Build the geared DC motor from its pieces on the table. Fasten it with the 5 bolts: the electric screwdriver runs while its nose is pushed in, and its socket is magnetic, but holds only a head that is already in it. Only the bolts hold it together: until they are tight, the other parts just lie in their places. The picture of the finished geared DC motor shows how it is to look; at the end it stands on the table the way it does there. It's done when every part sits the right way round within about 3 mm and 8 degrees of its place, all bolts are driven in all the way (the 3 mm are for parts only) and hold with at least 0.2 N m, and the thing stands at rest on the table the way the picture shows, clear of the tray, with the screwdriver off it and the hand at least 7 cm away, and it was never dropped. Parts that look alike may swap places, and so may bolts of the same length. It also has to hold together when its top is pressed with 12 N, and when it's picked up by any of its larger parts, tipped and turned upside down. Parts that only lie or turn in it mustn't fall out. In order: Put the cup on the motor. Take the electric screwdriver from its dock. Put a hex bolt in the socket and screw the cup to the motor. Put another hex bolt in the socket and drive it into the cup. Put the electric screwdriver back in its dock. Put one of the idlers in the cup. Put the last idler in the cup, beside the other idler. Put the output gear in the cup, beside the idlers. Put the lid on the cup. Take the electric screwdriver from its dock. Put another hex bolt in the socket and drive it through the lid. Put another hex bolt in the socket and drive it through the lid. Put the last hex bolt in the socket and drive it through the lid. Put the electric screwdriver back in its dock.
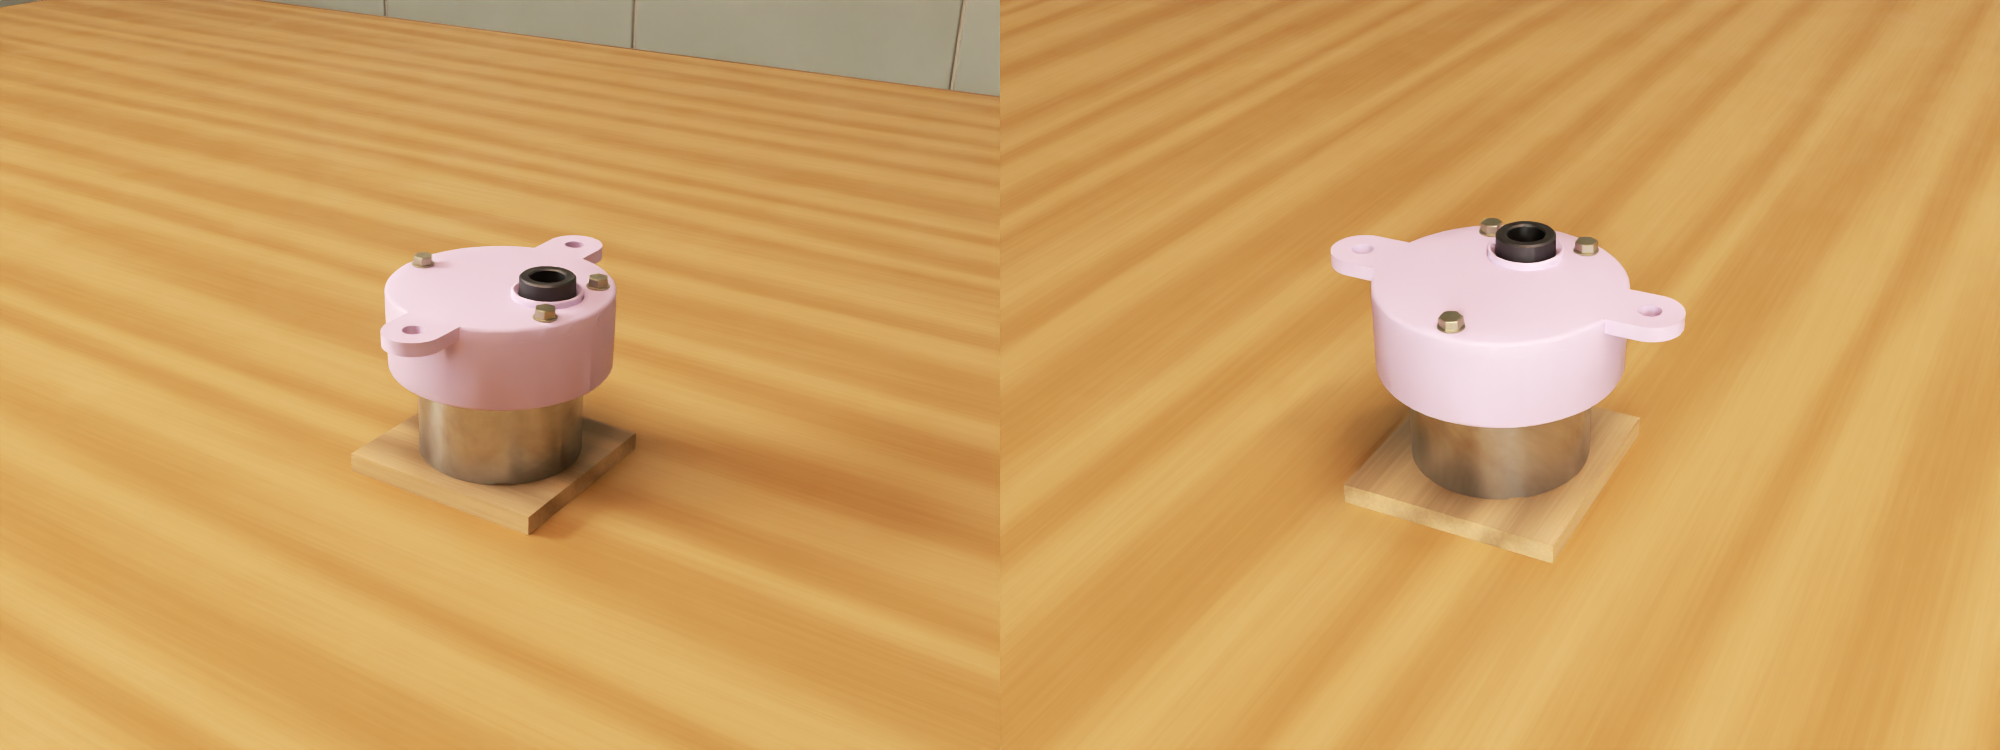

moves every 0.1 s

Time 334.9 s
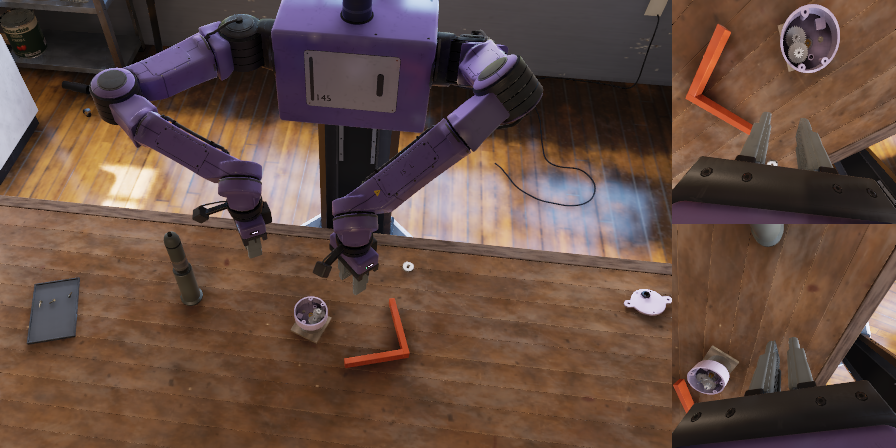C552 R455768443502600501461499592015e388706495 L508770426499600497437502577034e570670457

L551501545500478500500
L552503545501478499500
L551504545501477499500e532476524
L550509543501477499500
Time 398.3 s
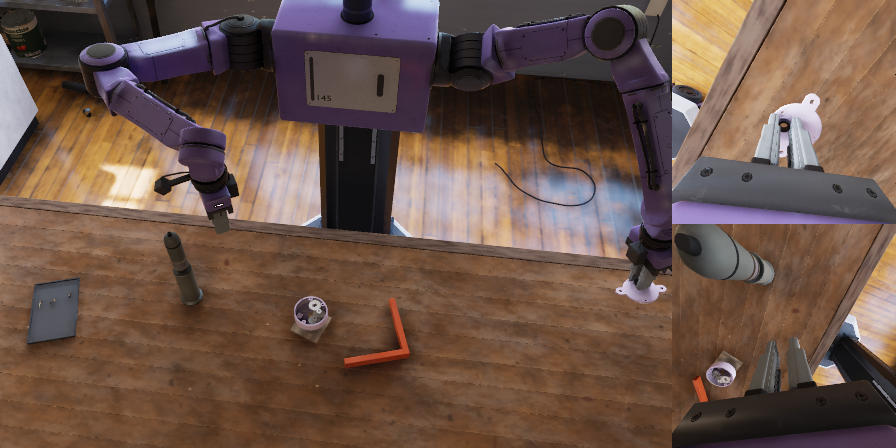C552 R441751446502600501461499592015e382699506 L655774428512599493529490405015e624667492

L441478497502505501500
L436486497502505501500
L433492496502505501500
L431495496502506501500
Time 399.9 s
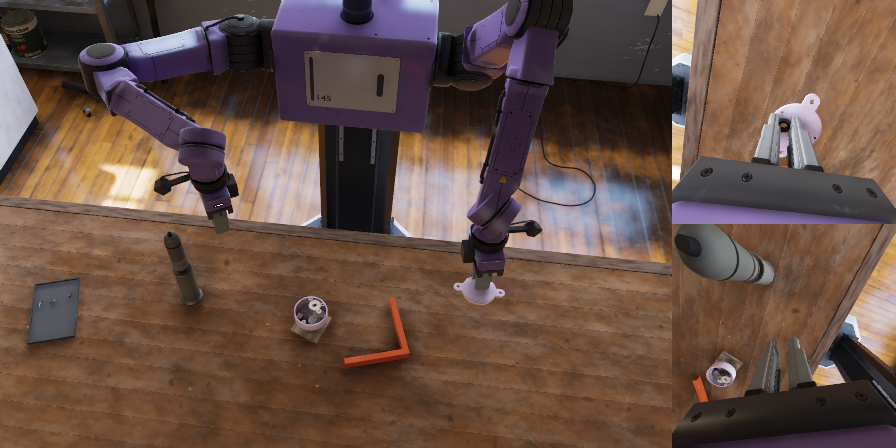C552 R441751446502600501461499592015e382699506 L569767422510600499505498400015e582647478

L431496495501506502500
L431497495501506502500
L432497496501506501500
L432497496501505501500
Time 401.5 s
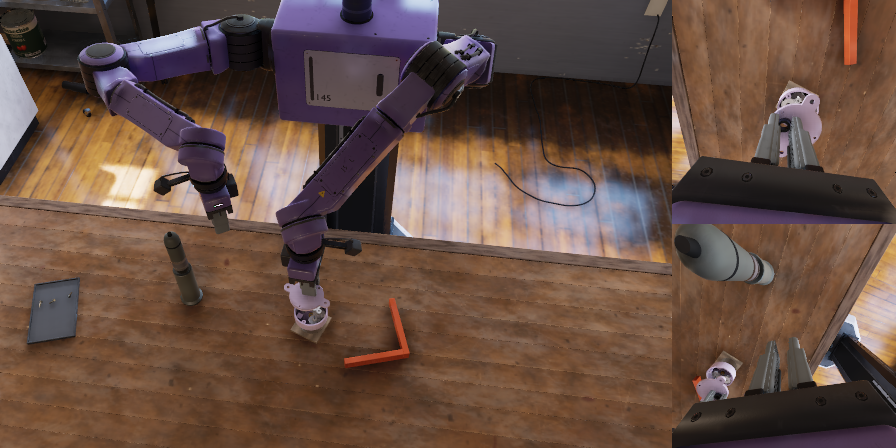C552 R440751446502600501460500592015e382699506 L485765417507600504481505402015e540669465

L481512499
L491511500
L496507500
hold
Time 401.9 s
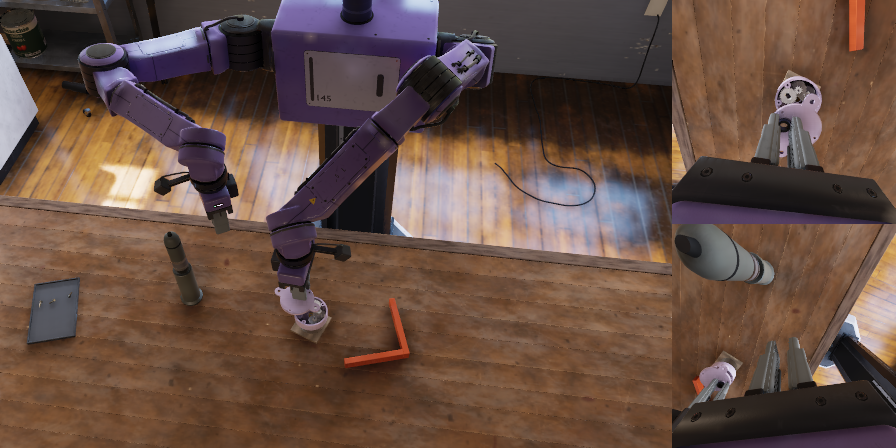C552 R440751446502600501461500592015e382699506 L481768417506600503481505402015e538674462

hold
hold
L501500500
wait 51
L501500500
L504501499
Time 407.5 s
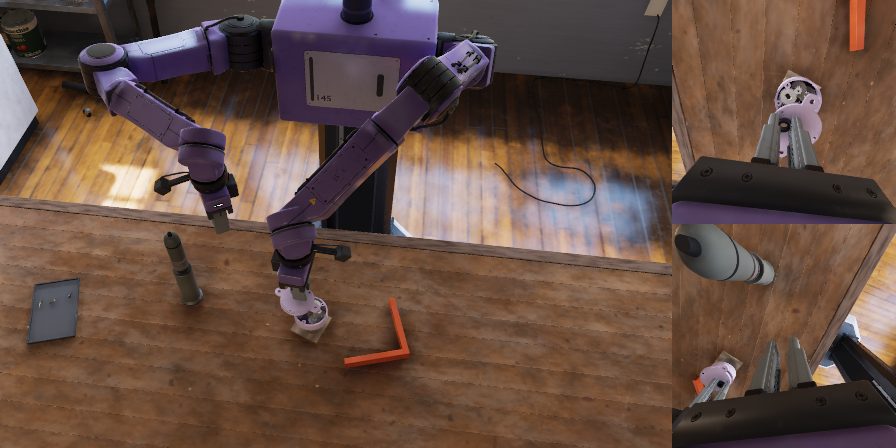C552 R441751446502600501460500592015e382699506 L481768417506600503481504402015e538675462

L507503498
L511505497
L514506497
L515507497500501500500
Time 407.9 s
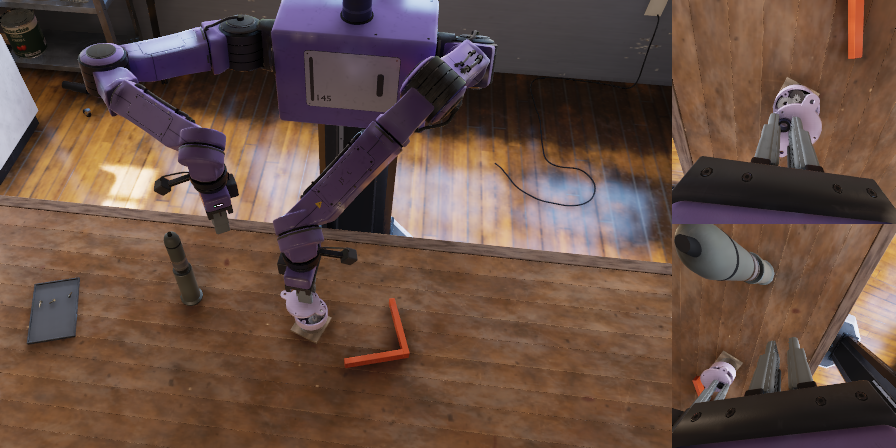C552 R441751446502600501460500592015e382699506 L485770416506600503481504402015e540674462

L513507497
L510507498
L506507499
L503506500
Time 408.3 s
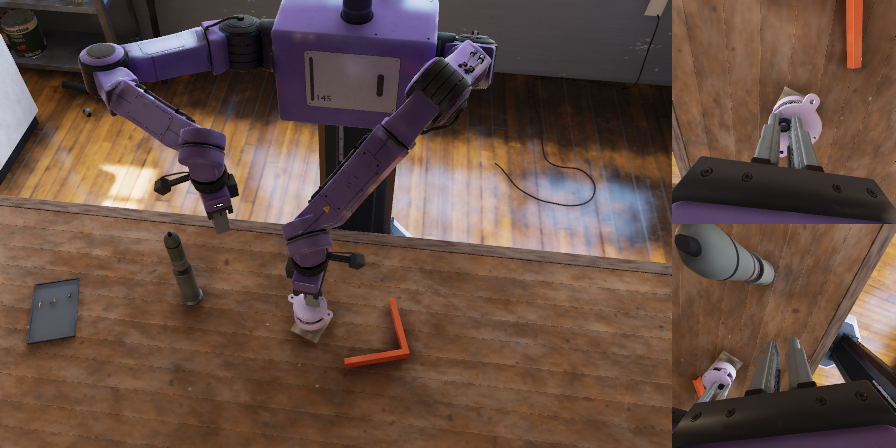C552 R441751446502600501461500592015e382699506 L488772415506600503480505402015e542674461

L501505500
L500503500
L500502500
L500501499
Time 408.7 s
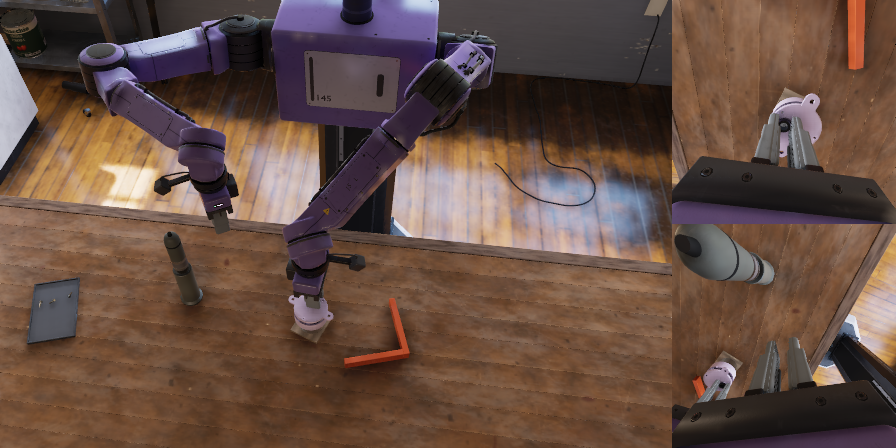C552 R441751446502600501461500592015e382699506 L488773415506600503480505402015e542675461

L500501500
L500501500
L500501501
L500501501
hold
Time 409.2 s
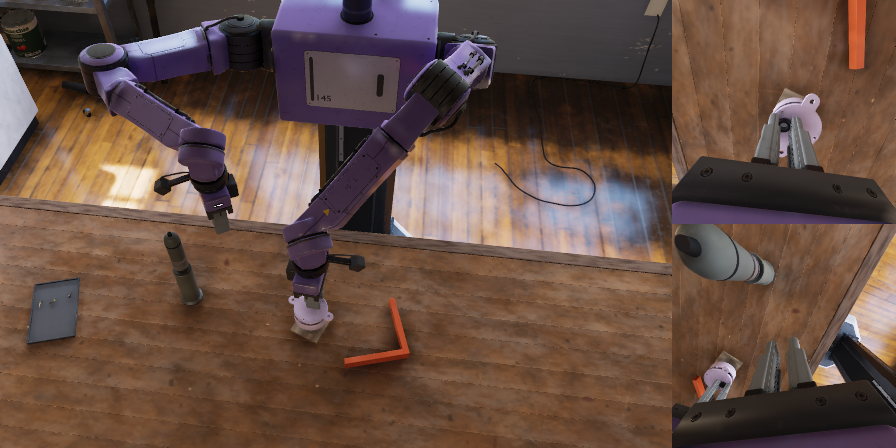C552 R441751446502600501460500592015e382699506 L488774416506600503480505402015e542675461

L500501500
hold
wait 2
L500501500
hold
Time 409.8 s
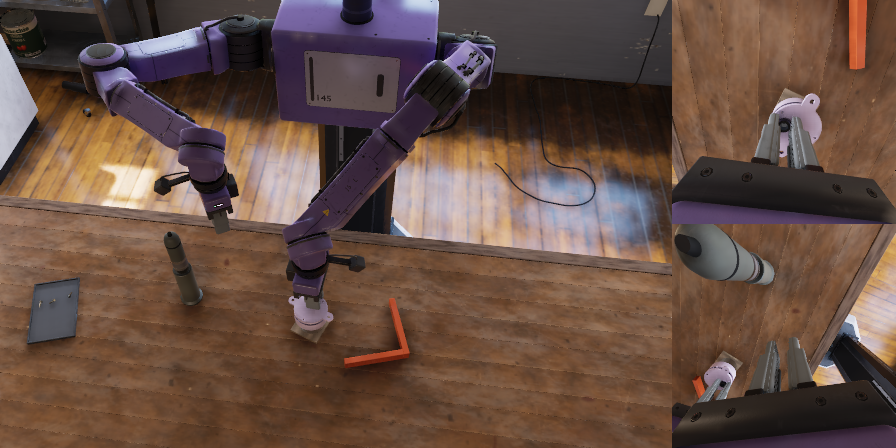C552 R441751446502600501460500592015e382699506 L488774415506600503480505402015e542675460

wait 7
L501500500
L501501500
hold
L500502500
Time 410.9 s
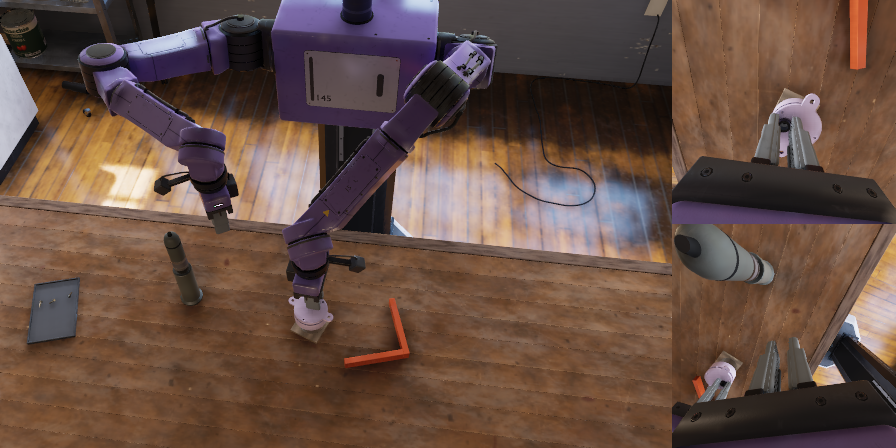C552 R440751446502600501461500592015e382699506 L488775415506600503480504402015e542675460

hold
L500502500
hold
hold
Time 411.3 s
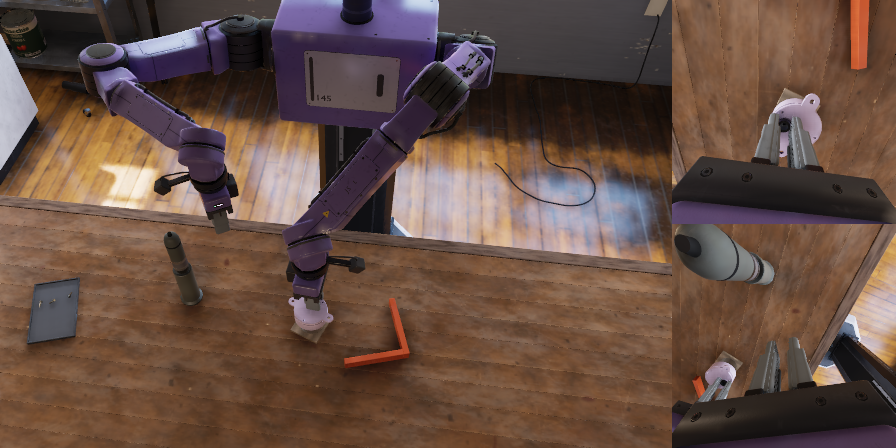C552 R440751446502600501461500592015e382699506 L488775415506600503480505402015e541676460

L500501500
hold
L501501500
L501501500
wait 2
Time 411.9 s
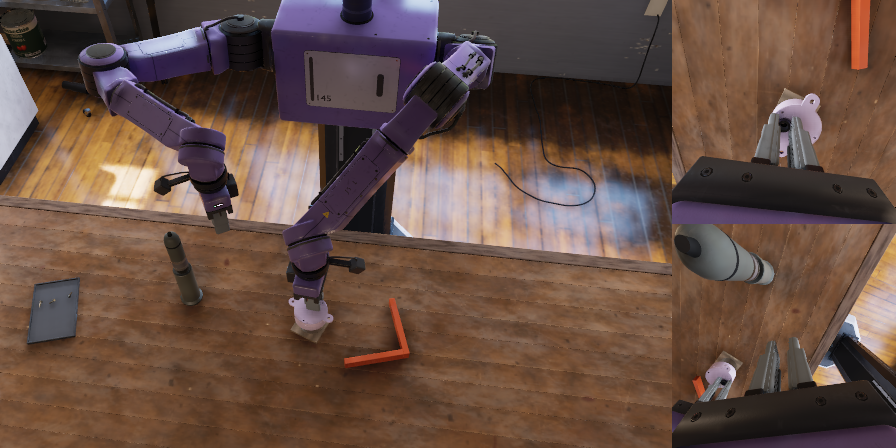C552 R440751446502600501461500592015e382699506 L488776415506600503480504402015e541676460

hold
hold
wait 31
L500501500500500500514
L500501500500500500513
